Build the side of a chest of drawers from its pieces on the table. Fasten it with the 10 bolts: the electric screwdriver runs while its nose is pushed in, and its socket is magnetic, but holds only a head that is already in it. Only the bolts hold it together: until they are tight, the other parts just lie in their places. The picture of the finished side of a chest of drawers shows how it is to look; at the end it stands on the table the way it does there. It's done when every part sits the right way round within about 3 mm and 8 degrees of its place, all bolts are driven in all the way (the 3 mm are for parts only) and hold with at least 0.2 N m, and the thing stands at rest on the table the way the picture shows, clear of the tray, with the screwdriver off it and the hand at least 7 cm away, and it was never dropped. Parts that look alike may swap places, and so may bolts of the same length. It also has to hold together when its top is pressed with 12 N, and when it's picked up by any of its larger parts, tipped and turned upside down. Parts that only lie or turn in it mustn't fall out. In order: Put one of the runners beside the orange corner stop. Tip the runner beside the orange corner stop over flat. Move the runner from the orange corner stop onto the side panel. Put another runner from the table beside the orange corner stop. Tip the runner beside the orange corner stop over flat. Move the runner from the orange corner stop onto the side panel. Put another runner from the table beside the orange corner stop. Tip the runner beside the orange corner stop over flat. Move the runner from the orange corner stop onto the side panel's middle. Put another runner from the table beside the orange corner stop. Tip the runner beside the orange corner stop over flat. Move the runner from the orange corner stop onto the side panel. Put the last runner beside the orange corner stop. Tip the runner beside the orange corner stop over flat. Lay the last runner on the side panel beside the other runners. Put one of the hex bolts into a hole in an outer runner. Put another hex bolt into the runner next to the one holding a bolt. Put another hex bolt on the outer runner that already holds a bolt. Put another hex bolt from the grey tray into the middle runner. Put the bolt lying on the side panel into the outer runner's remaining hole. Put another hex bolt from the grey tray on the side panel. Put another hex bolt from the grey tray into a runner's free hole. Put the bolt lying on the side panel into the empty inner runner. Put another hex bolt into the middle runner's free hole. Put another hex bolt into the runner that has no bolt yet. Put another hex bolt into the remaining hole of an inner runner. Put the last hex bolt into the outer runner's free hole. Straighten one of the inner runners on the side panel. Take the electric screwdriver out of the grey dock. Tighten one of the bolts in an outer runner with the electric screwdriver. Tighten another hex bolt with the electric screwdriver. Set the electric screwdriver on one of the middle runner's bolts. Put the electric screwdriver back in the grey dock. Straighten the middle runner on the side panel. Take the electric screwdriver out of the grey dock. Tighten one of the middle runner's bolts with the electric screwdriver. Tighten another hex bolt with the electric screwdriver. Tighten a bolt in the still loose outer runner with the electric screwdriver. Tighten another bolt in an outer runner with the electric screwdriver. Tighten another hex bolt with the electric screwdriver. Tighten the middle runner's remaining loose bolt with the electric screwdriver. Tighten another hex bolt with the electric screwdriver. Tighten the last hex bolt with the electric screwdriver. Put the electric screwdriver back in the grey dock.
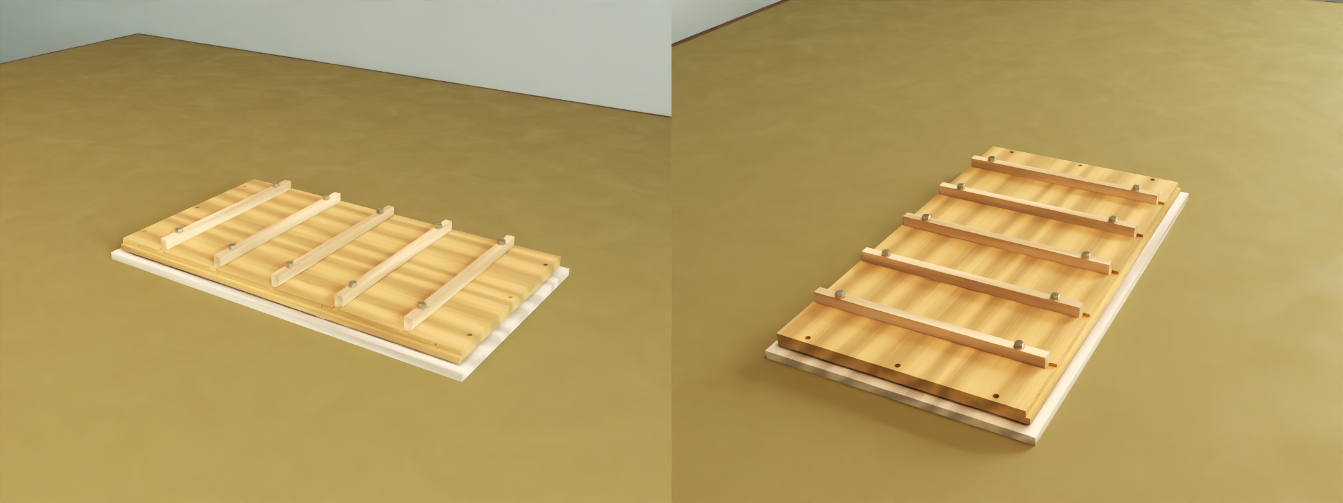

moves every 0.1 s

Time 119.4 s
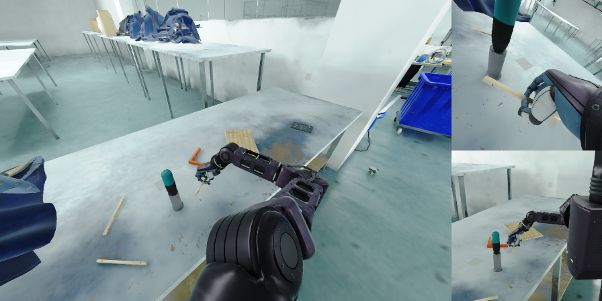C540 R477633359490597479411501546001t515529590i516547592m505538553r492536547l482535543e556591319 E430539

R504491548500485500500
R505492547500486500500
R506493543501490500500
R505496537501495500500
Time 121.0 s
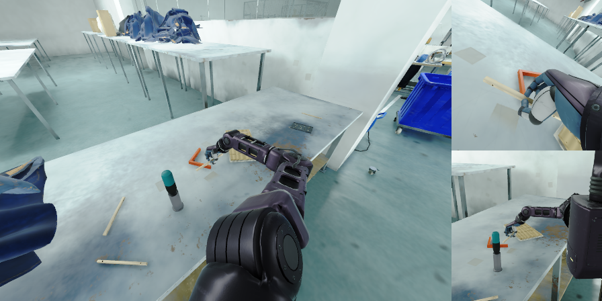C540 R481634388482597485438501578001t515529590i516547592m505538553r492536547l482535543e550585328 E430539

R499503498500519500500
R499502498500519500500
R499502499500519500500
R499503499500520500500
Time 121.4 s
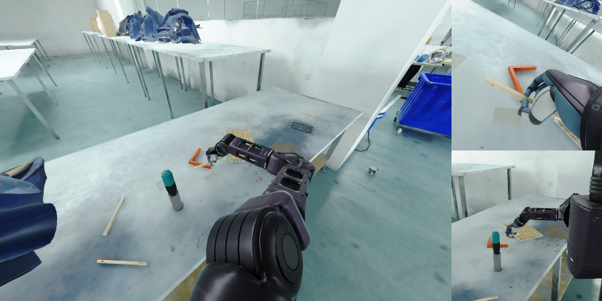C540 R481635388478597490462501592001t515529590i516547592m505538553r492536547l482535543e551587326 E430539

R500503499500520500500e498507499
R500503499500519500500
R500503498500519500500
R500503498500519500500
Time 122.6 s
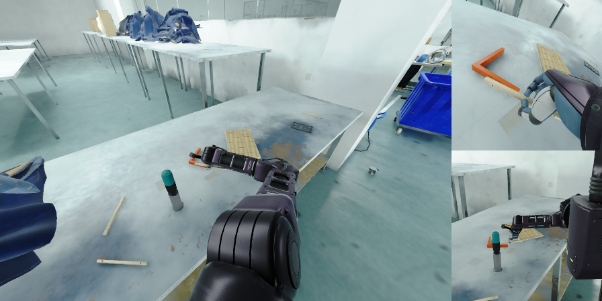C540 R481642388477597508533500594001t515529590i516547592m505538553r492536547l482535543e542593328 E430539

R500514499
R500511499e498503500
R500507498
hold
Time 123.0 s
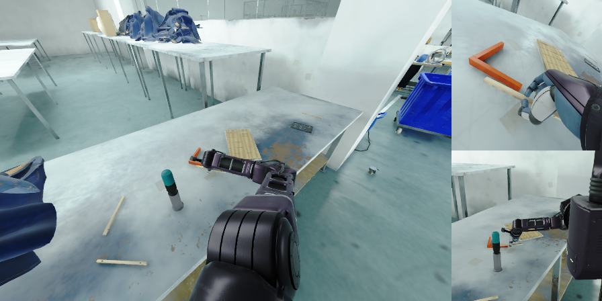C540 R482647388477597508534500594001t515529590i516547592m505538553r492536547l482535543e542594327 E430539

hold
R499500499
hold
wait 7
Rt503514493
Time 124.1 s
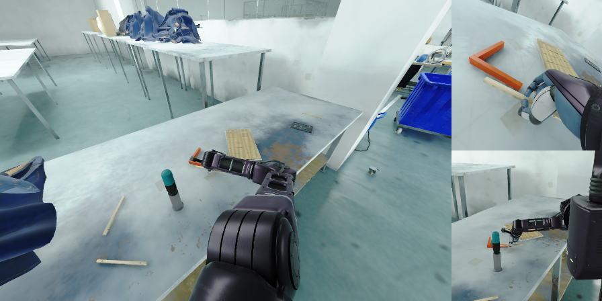C540 R481647388477597508534500594001t515529590i516547592m505538553r492536547l482535543e541595327 E430539

hold
hold
hold
hold
Rt501514492
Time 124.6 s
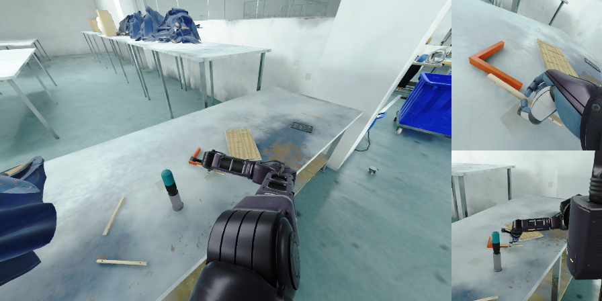C540 R481647388477597508534500594001t516529591i516547592m505538553r492536547l482535543e541595327 E430539

R500500500
R501501503500501501500
R502503507
R503505509501501502500
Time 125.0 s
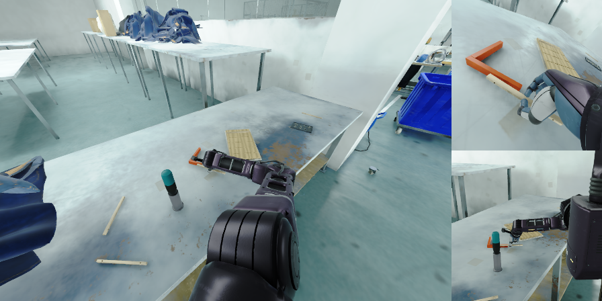C540 R482648390476597508535501594001t516529591i516547592m505538553r492536547l482535543e541595327 E430539

R504507509502501502500
R503509506501501501500
R502509503
R500508501
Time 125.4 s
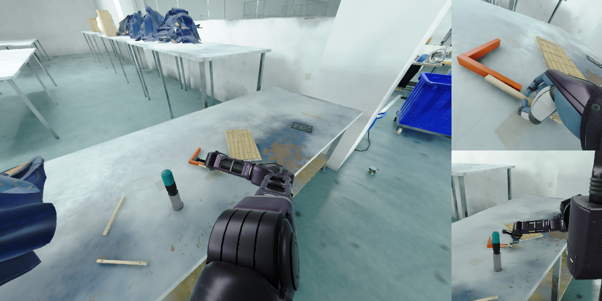C540 R483652393475596509536501593001t515529591i516547592m505538553r492536547l482535543e540597327 E430539

R500507501
R500505501
R501503501
hold
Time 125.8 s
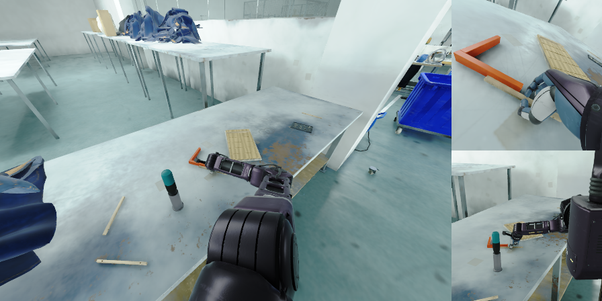C540 R484654394475596509536500593001t515529591i516547592m505538553r492536547l482535543e539598326 E430539

hold
hold
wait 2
Rt501510495i501490493
Rt500503499i500497499
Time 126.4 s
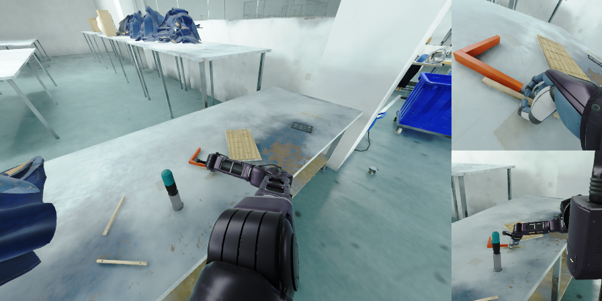C540 R484654394475596509536500593000t515529591i519546592m505538553r492536547l482535543e539598326 E430539

Rt500498500i498501500
Rt500496500i496504500
Rt500494501i498507500
Rt500493501i499509500m500499504r500498502l500499501
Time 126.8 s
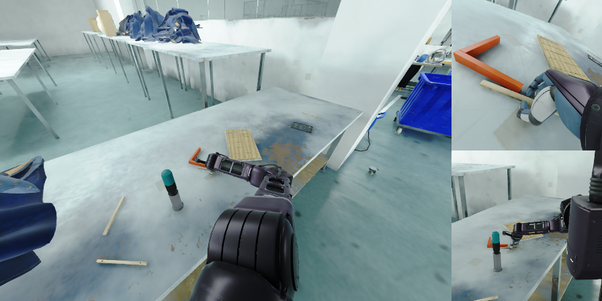C540 R484654394475596509536500593008t515524591i515552592m505538553r492536547l482535543e539598326 E430539

Rt499497500i499506500m500498506r500498505l500498505
Ri500502500m500499506l500499503
Rt500501499m500500505
Rm500501504r500500502l501499502
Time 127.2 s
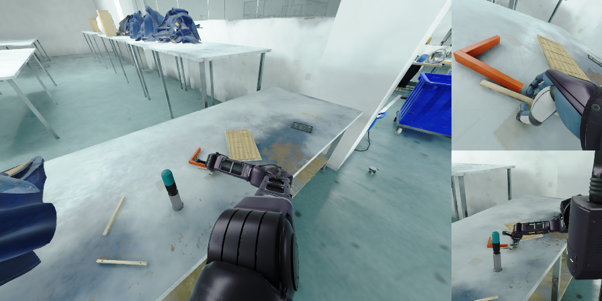C540 R484654394475596509536500593011t514522591i515556592m505536560r492534552l482534546e539598326 E430539

hold
Rm500500501r500500502l501499502
Rr500500502l500500502
hold
Rt499495500i499505499r500500501
R499497499t498486502i498516502
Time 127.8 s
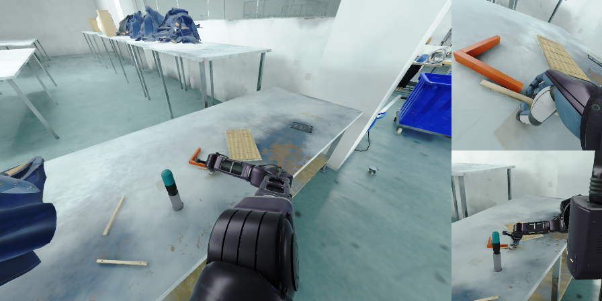C540 R484654394475596509536500593012t515522590i515557592m505537562r492534555l482533549e539598326 E430539

R499494500t499484509i498523512
R500492502499500498500t500482513i499521513
R501494505498499494500t502483511
R501497508497498492500t501489505i501507502
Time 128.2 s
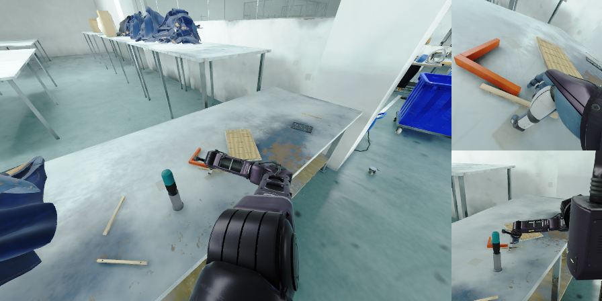C540 R484651395477597509536500593044t514502602i513581605m505536562r492534555l482533550e538596329 E430539

R501497508496498491500t499492501i500504500
R500495508496498490500t498497499i500502500
R500494508497498489500
R499494508497498490500t499500500
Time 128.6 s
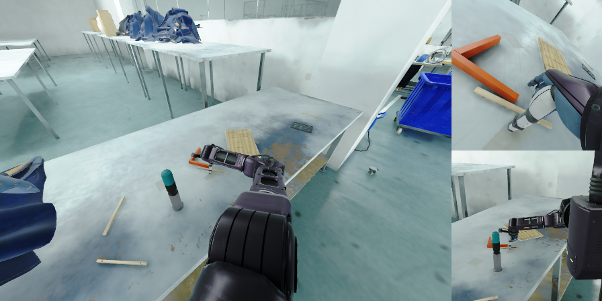C540 R484650398490599503533501594056t513493604i513586605m505536562r492534555l482533550e533592332 E430539

R498496508497499492500
R496499506498500495500
R493502504
R492504502
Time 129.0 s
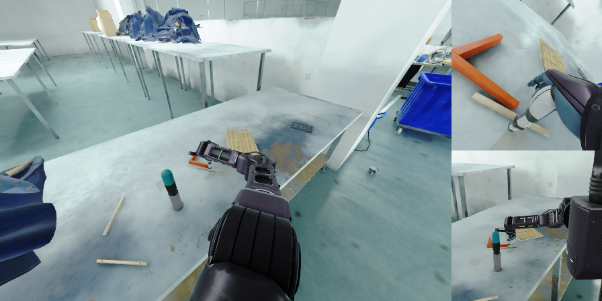C540 R483649401500600499532501595055t513493604i513586605m505536562r492534555l482533550e527592334 E430539

R492504502
R493504503
R495503504
R498501504
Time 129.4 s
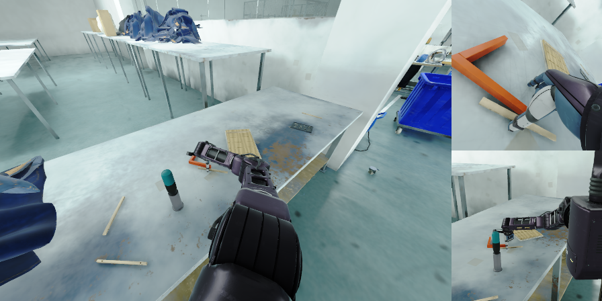C540 R481651403500600499532501595055t513493604i513586605m505536562r492534555l482533550e523594334 E430539

R500500504
R501500504
R501501502
R501501502
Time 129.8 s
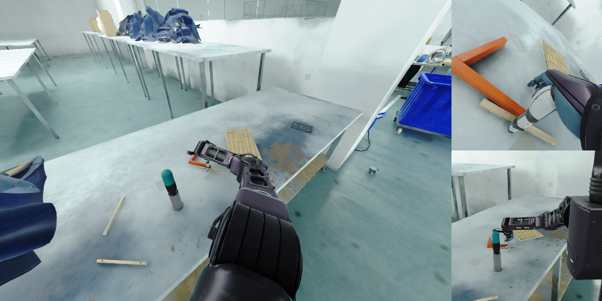C540 R481651404500600499532501595057t512491604i513585605m505536562r492534555l482533550e521594335 E430539

R501500502i500501500
R500500502t501503501
Rt501504501
R500499501i500502499
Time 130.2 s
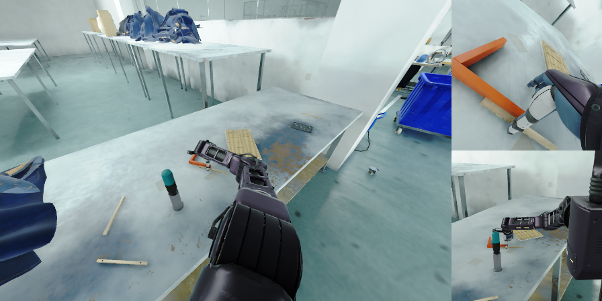C540 R481651405500600499532501595058t513490603i513584605m505536562r492534555l482533550e521594335 E430539

R500498500t500506501
R500497500t500507502i500503499
R500497501
R500497501t501508502
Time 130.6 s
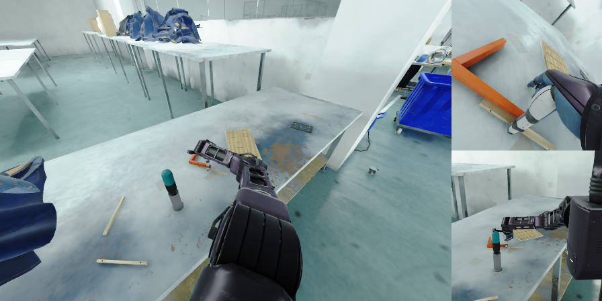C540 R481650405500600499532501595058t512490603i513584605m505536562r492534555l482533550e521594335 E430539

R500497501t501509502i500501500
R501497501
R501497502t501508501
R502498502t501506501
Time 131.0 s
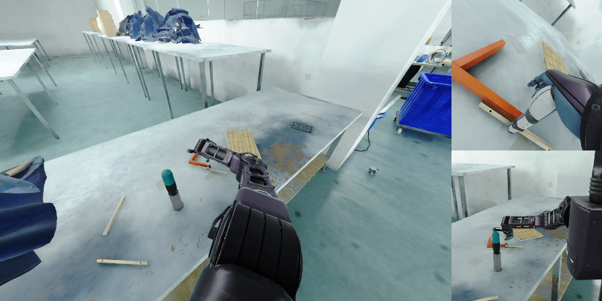C540 R481649406500600499532501595057t513491603i513585605m505536562r492534555l482533550e521594335 E430539

R502499502
Rt500504501
R501499501
hold
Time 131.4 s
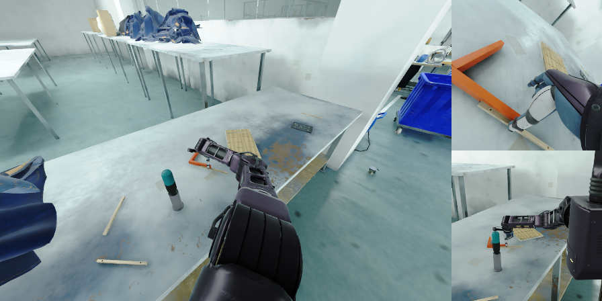C540 R481649407500600499532501595056t513493604i513585605m505536562r492534555l482533550e521593335 E430539

hold
hold
R500500500
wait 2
Rt499505501
R500498499
R500497499
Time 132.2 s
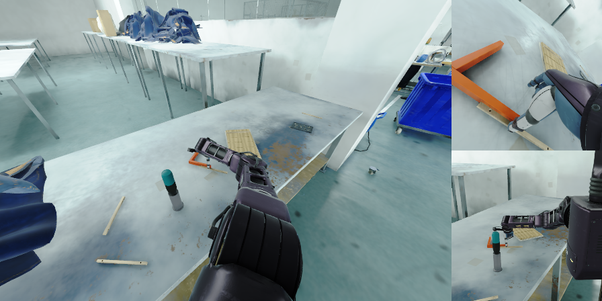C540 R481649407500600499532501595056t513492604i513585605m505536562r492534555l482533550e521593335 E430539

R500495497
R501493495e506493502
R502493493
R504494492
